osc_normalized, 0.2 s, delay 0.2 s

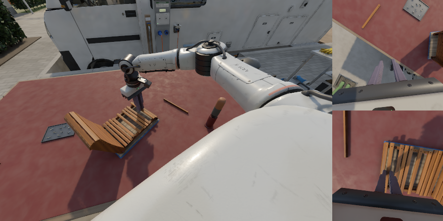R 567 -166 55, -1 0 -100, -29 96 1, 12. L 380 373 258, 0 0 -100, 34 -94 0, 32. Base. Head -35 50. Camera 133 -44 536, 53 -37 -77, -57 -82 0

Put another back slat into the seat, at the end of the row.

[0.004, 0.000, -0.005, 0.000, 0.000, 0.000, 0.86, 0.000, 0.000, 0.000, 0.000, 0.000, 0.000, 0.49, 0.000, 0.000, 0.000, 0.000, 0.000]
